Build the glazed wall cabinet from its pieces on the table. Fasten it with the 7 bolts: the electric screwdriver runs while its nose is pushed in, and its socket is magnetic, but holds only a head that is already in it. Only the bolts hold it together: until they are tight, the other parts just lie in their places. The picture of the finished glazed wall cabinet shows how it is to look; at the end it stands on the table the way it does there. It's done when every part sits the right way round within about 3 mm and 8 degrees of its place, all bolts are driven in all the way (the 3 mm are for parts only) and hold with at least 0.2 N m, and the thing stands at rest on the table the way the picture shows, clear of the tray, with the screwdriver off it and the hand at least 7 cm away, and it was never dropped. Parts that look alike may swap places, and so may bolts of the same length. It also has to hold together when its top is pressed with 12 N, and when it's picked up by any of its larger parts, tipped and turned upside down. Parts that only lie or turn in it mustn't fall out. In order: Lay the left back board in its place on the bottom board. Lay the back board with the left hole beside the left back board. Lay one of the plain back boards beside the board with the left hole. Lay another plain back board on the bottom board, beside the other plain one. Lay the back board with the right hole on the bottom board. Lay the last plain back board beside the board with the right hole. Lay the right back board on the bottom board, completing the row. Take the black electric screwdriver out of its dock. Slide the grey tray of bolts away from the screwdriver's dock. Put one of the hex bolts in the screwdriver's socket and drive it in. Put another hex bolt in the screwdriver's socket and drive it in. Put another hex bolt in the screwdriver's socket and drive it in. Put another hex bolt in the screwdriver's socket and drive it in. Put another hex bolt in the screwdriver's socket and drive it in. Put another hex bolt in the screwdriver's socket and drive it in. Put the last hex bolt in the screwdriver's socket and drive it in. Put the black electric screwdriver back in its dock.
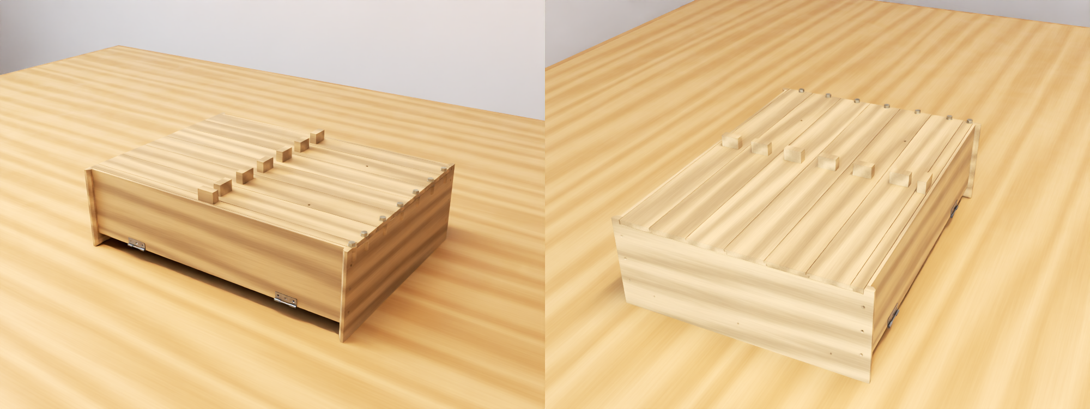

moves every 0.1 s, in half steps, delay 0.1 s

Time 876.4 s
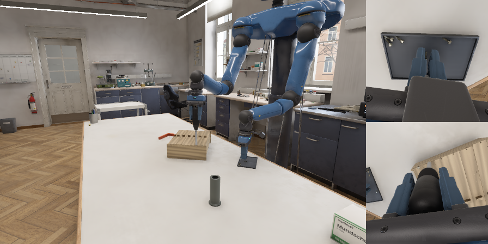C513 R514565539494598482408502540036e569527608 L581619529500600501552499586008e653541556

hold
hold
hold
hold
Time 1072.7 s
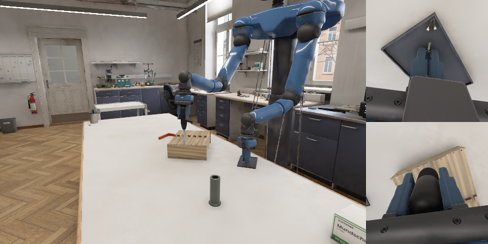C513 R498565542493598483409501541036e559521606 L584621523500600500459500591006e654541555

L513512507
L502514500
hold
L498504498500500500514
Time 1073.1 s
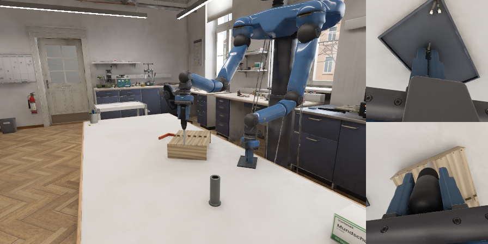C513 R498565542493598482409501541036e559521606 L587623524500600500459500591006e655541556

L498502500500500500505
hold
hold
hold
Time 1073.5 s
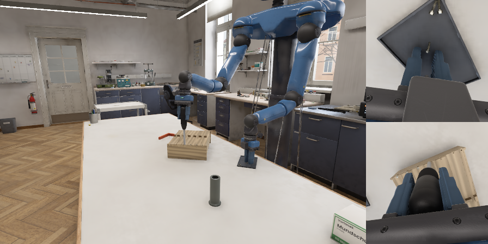C513 R498565542493598482409501541036e559521606 L587623524500600500459500591011e656541556

hold
L498500498
L498488500
L494474499
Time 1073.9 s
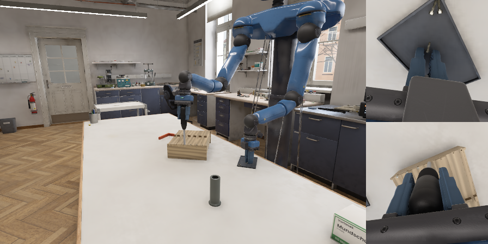C513 R498565542493598483409501541036e559521606 L587623524500600500459500591011e656541556

L482462494500500500503
L471458489
L469472487
L473494487500500498496
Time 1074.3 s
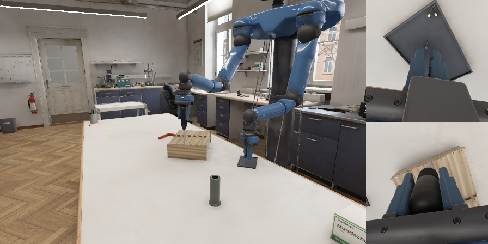C513 R498565542493598482409501541036e559521606 L583615523500600500459500591014e653541555

L483516490
L490526495
L496520498
hold
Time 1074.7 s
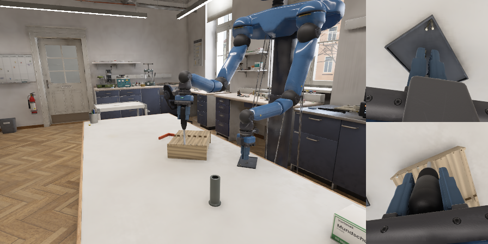C513 R498565542493598483409501541036e559521606 L580618521501600500459500591008e650540554

hold
hold
hold
hold
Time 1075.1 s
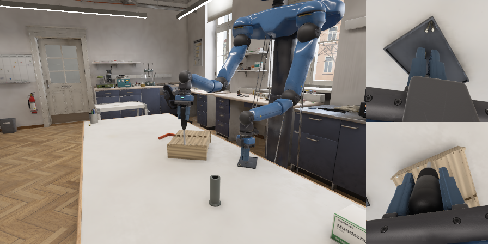C513 R498565542493598483409501541036e559521606 L580618521501600500459500591008e650540554

hold
hold
hold
hold
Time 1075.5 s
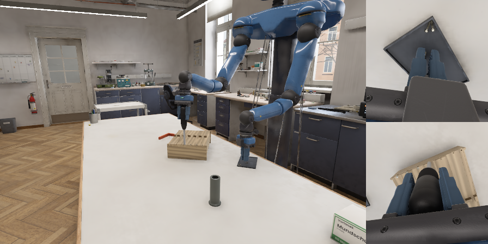C513 R498565542493598483409501541036e559521606 L580618521500600500459500591008e650540554

hold
hold
hold
hold
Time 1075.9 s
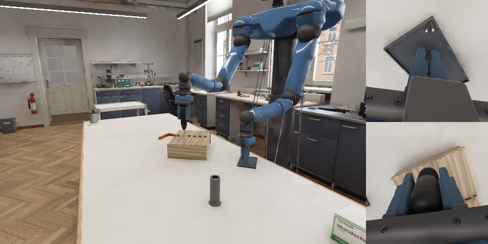C513 R498565542493598483409501541036e559521606 L580618521500600500459500591008e650540554

hold
hold
hold
hold
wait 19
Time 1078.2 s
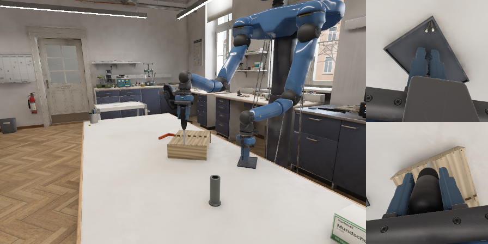C513 R498565542493598483409501541036e559521606 L580618521500600500459500591008e650540554

hold
hold
hold
hold
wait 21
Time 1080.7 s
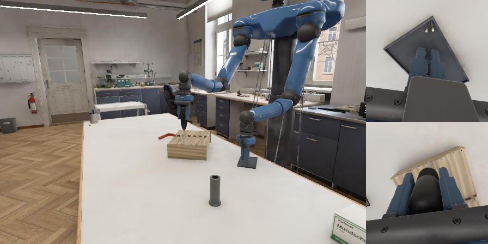C513 R498565542493598483409501541036e559521606 L580618521500600500459500591008e650540554

hold
hold
hold
hold
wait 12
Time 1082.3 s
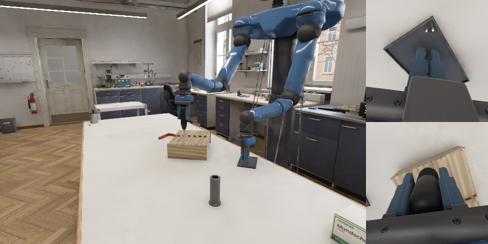C513 R498565542493598483409501541036e559521606 L580618521500600500459500591008e650540554

hold
hold
hold
hold
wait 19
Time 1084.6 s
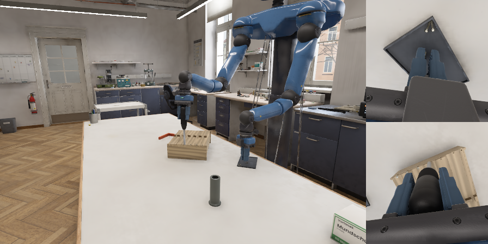C513 R498565542493598483409501541036e559521606 L580618521500600500459500591008e650540554

hold
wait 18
R501512506496500502500 L500508500
R507504513491500505500 L500518500502502500500
R514504521485500511500 L502522500502504500500
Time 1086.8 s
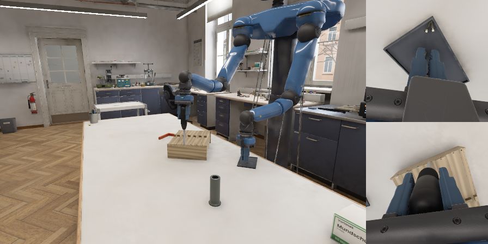C513 R498565543492598480409501541036e561524609 L580619521501600500459500591008e650540554

R521508530478500516500 L502518498
R523510536474500520500 L502514500
R523512536474500520500 L500512500
R517512530481500514500 L500510500
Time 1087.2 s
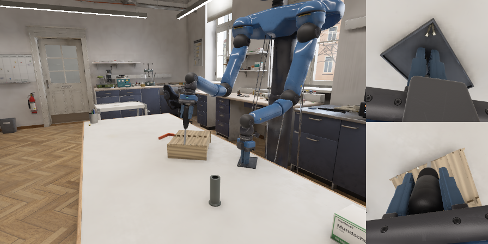C513 R503565550480591463409497541036e574535623 L581623521500600501460500592008e649539553

R512510521489500509500 L498506500500500500492
R505502511495500506500
R502492502
R498478496
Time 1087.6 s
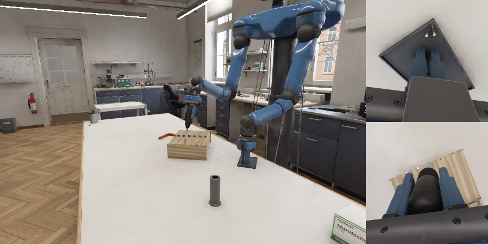C513 R505565554474586455409495541036e580538628 L581624521500600500460500592002e649539553

R501464494500498502500
R524460500496482504500
R555464509493462507500
R577472513491450511500
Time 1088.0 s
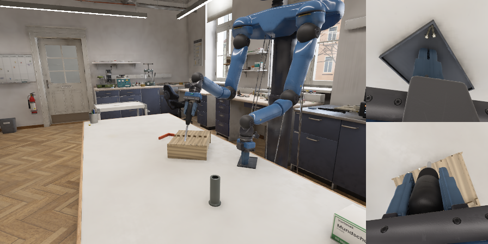C513 R509558553477585452406493533036e581539629 L580624521500600500460500592001e649539553

R587480510489444511500
R590488509489442511500
R589494511489442513500
R589500512487440513500
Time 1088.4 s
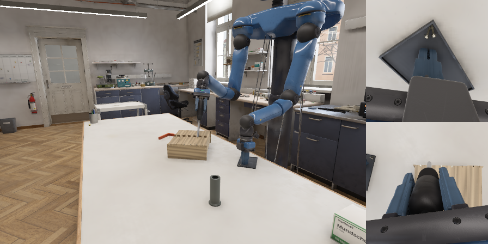C513 R527554556493579439401485493036e591542637 L580624521500600500460500592001e649539553

R589506514487440511500
R587510514489442511500
R585514512489446511500
R571516509491456509500
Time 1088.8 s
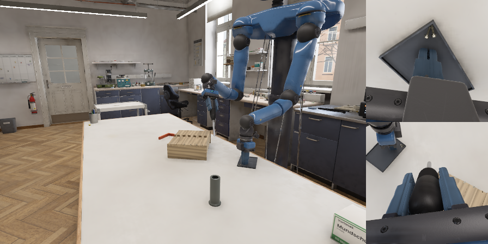C513 R546556559514574434415475454036e599543643 L580624521500600500460500592001e649539553

R552516507493468507500
R528510503496482504500
R510502501
hold
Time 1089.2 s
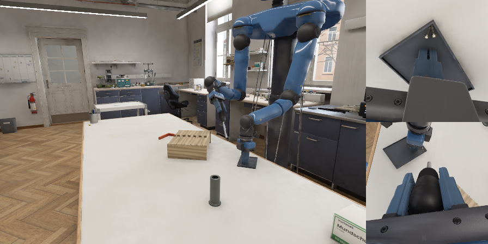C513 R556559560524572435427469439036e601543645 L580624521500600500460500592001e649539553

hold
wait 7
L502494502
L502474502
L497460506504492498500
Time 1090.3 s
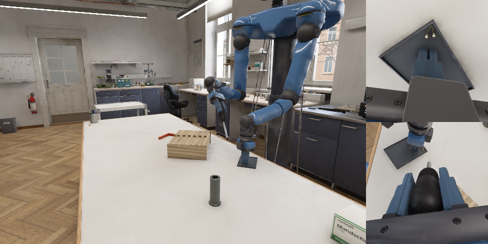C513 R556559560524572435427469439036e601543645 L580622521500600501460500592001e650540554

L491458511513476495500
L485464515523462490500
L476468516531452489500
L472472517535446487500
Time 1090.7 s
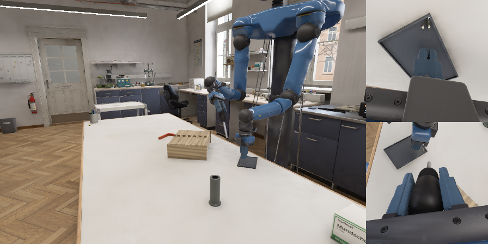C513 R556559560524572435427469439036e601543645 L578614524503599513442491581001e644538550

L470474519536442485500
L472472519536442485500
L474472522535442487500
L472470521533442487500
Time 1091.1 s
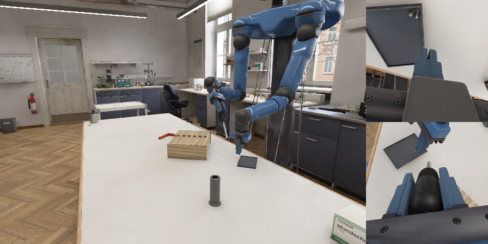C513 R556559560524572435427469439036e601543645 L571608528502591540412482544001e637533543

L472468521533444487500
L470468521535444489500
L468470519535444489500
L472474515529450489500
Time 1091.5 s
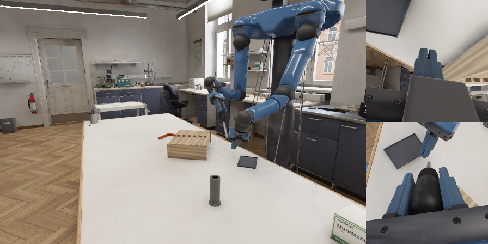C513 R556559560524572435427469439036e601543645 L565601533488578561401486498001e636532539

L479480510523462492500
L485488507515476495500
hold
hold
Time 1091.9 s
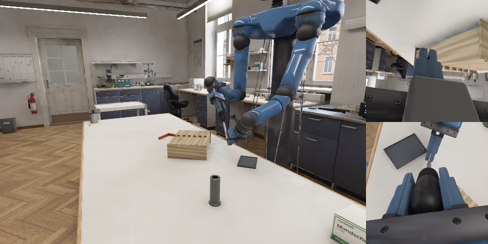C513 R556559560524572435427469439036e601543645 L560598535476570567404494472001e637532539

L500498500500500500500
hold
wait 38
R502498500
R502502496
